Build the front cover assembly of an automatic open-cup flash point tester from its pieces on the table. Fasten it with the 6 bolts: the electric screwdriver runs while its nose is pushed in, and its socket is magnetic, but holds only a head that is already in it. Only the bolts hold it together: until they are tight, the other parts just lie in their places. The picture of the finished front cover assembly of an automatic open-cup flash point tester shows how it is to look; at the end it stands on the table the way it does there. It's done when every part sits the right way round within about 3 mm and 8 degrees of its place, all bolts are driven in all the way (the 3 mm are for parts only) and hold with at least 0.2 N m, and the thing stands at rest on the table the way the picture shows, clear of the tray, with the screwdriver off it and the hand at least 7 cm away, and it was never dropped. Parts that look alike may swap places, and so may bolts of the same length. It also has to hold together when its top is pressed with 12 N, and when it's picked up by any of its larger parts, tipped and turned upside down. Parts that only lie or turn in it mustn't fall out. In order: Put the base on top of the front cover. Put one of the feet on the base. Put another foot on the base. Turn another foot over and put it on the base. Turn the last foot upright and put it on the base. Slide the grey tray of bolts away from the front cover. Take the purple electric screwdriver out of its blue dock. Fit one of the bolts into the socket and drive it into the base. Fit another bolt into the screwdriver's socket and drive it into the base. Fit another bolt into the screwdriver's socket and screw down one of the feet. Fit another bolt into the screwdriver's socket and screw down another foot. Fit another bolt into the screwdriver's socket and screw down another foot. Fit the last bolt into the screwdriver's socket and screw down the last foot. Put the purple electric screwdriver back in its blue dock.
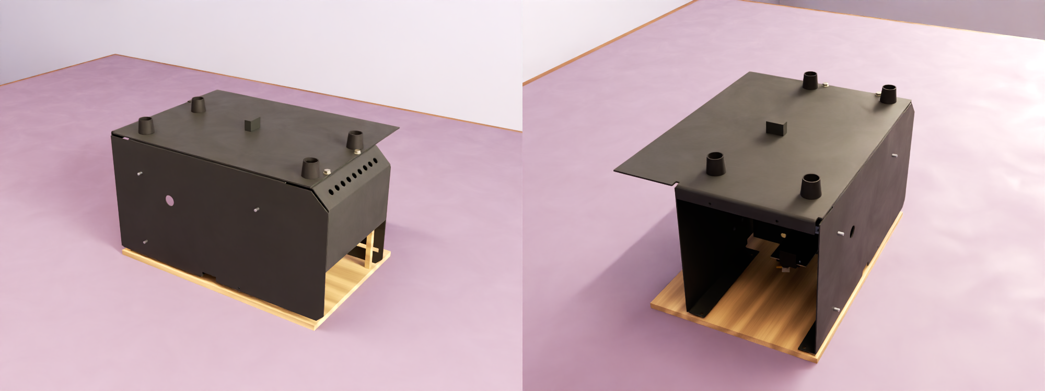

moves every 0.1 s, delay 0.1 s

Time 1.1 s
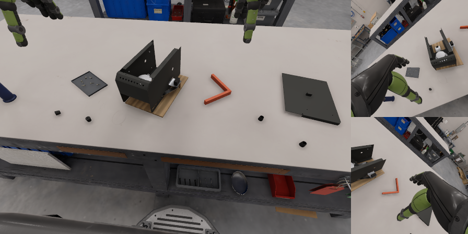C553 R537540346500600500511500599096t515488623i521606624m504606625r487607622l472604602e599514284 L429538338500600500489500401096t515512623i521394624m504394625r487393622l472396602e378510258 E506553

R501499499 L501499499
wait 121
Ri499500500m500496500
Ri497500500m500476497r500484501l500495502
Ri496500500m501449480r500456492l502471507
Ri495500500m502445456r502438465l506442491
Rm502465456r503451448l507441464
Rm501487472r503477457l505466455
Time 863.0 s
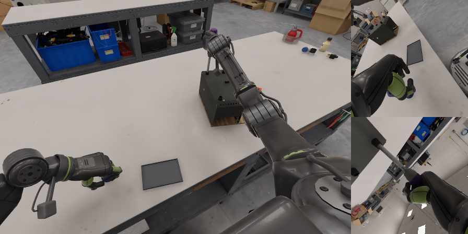C546 R551576446567510574426526563000t535564603i520539566m505537567r491532564l477535563e561583329 L445627302503600502415504448006t517468606i518438608m506456574r490460566l479461560e386600228 E474546

hold
R500499501
R500499502
R499499502
hold
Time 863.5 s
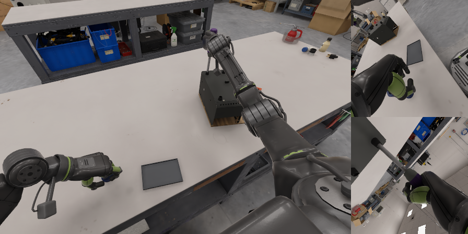C546 R551576447567511574426526563000t535564603i520539566m506537567r491532564l477535563e560583329 L445628303503600502415504448006t517468606i518438608m506456574r490460566l479461560e386600228 E474546

hold
R500499497
Rm500509491
hold
hold
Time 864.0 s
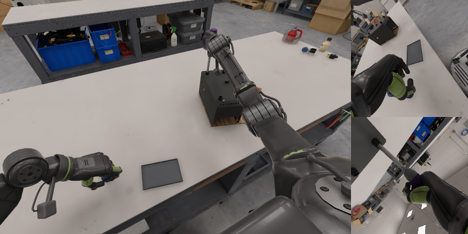C546 R551576447567511574426526563000t535564603i520539566m506537567r491532564l477535563e560583329 L445628303503600502415504448006t517468606i518438608m506456574r490460566l479461560e386600228 E474546

R500499498
hold
Re505495500
hold
Rm499509491
R500499499
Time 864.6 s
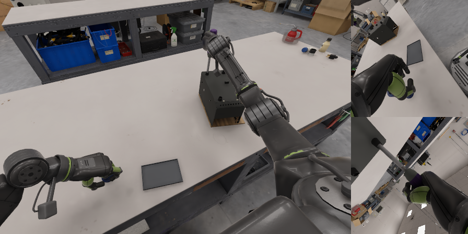C546 R551577447567510574426526563000t535564603i520539566m506537567r491532564l477535563e562582329 L445628302503600502415504448006t517468606i518438608m506456574r490460566l479461560e386600228 E474546

Rr498511489
R500501498
R500502498
R501502499i500508492
R501503499
R501503500
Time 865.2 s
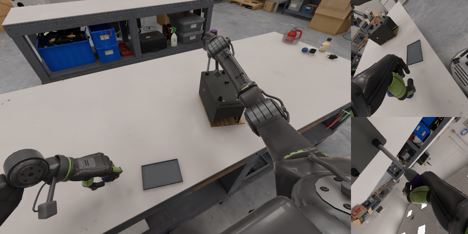C546 R551577447566511574426525563000t535564603i520539566m505537567r491532564l477535563e562583329 L445628303503600502415504448006t517468606i518438608m506456574r490460566l479461560e386600228 E474546

hold
R501503499
R501503499
R501503499
R500504499i501508491
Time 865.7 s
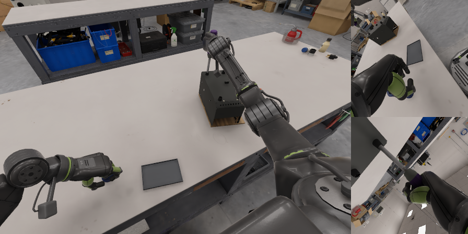C546 R551577447566511574426525563000t535564603i520539567m505537567r490532564l477535563e562583329 L445628303503600502415504448006t517468606i518438608m506456574r490460566l479461560e386600229 E474546

hold
hold
hold
R501504499m500509491
hold
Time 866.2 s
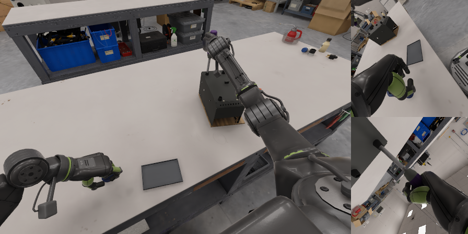C546 R551578447566511574426525562000t535564603i520539566m505537567r490532564l477535563e562583329 L445628303503600502415504448006t517468606i518438608m506456574r490460566l479461560e386600229 E474546

hold
hold
R500504499i501508491
Rr499510488
hold
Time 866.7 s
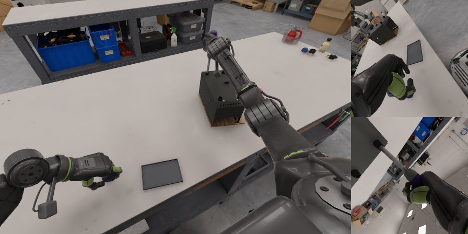C546 R551578447566511574426525563000t535564603i520539566m505537567r491532564l477535563e562583329 L445628303503600502415504448006t517468606i518438608m506456574r490460566l479461560e386600229 E474546

R500504499m500509490
hold
R501504499
hold
R500504499
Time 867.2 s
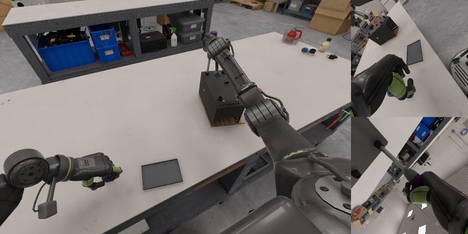C546 R551578447566511574426525563000t535564603i520539566m506537567r491532564l477535563e562583329 L445628303503600502415504448006t517468606i518438608m506456574r490460566l479461560e386600229 E474546

R500504499
hold
R500504499
hold
R500504499
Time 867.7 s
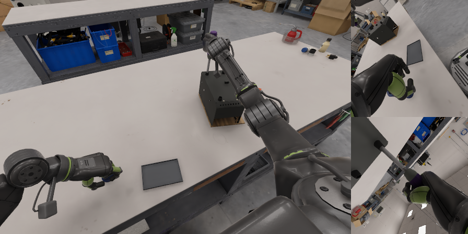C546 R551578447566511574426525563000t535564603i520539566m506537567r491532564l477535563e562583329 L445628303503600502415504448006t517468606i518438608m506456574r490460566l479461560e386600229 E474546

Rr499511489
R501505499
hold
Rm500509491
R500504499
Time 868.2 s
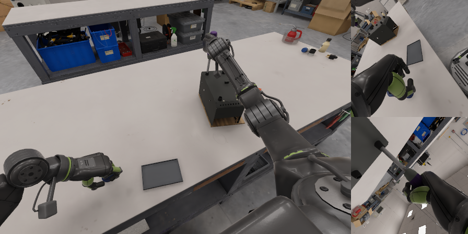C546 R551579447566511574426525563000t535564603i520539566m506537567r491532564l477535563e562583329 L445628303503600502415504448006t517468606i518438608m506456574r490460566l479461560e386600229 E474546

hold
hold
R500504499
hold
hold
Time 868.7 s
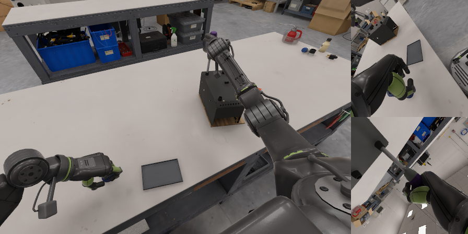C546 R551579447566511574426525563000t535564603i520539566m506537567r491532564l477535563e562583329 L445628303503600502415504448006t517468606i518438608m506456574r490460566l479461560e386600229 E474546

hold
R501504499l500506483
Rm500507489r499509487
hold
hold
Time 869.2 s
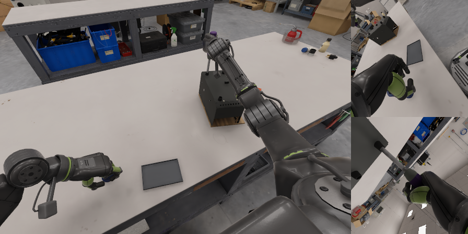C546 R551579447566511574426525563000t535564602i520540567m505539568r491534565l478532561e562583329 L445628303503600502415504448006t517468606i518438608m506456574r490460566l479461560e386600229 E474546

Ri501507489
Rr499509487e504500499
hold
Rr499509486
Ri502507489m500507489
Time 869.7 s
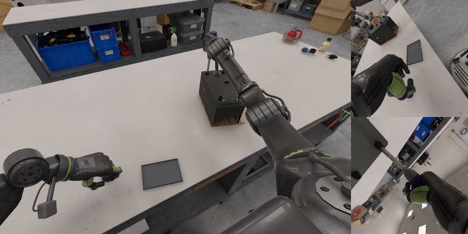C546 R551579447566511574426525563000t535564602i520540567m505538567r490534564l478532561e563582329 L445628303503600502415504448006t517468606i518438608m506456574r490460566l479461560e386600229 E474546

hold
hold
Ri501507489m500508489l500508484
hold
Rl501508484
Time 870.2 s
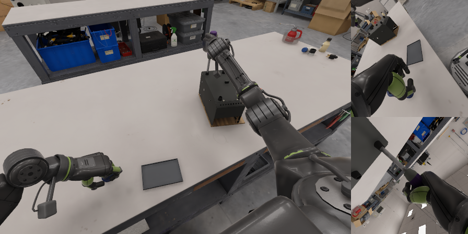C546 R551579447566511574426524563000t535564603i521539566m505538567r491533564l478532561e563582329 L445628303503600502415504448006t517468606i518438608m506456574r490460566l479461560e386600229 E474546

hold
hold
hold
Ri500507489
hold
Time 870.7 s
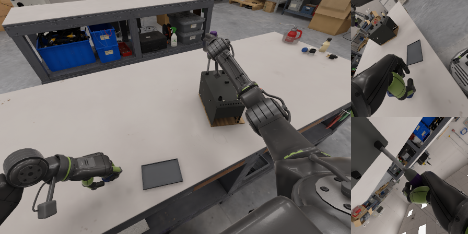C546 R551579447566511574426524563000t535564603i521539566m505538567r491533564l478532561e563582329 L445628303503600502415504448006t517468606i518438608m506456574r490460566l479461560e386600229 E474546

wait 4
Rl500507484
Rr500509486
Rm500508488
hold
Rr499509486
hold
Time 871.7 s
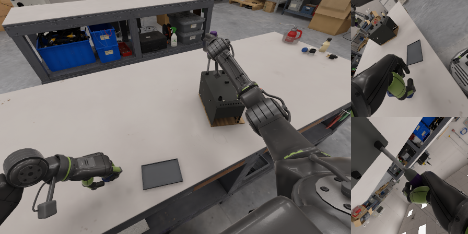C546 R551579447566511574426524563000t535564603i520539566m505538567r491533564l478531561e563582329 L445628303503600502415504448006t517468606i518438608m506456574r490460566l479461560e386600229 E474546

Rm500508489
Rl500508485
hold
hold
hold
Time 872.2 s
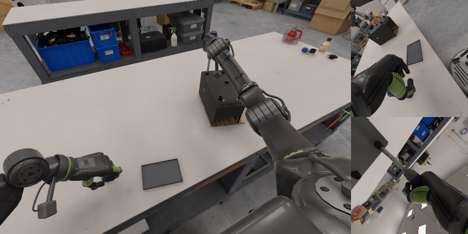C546 R551579447566511574426524563000t535564603i520539566m506538567r491533564l478531561e563582329 L445628303503600502415504448006t517468606i518438608m506456574r490460566l479461560e386600229 E474546

hold
Ri501507489
hold
hold
hold
hold
Ri501507490
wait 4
Rr499510487
Rl500508486
Rm499508490
hold
hold
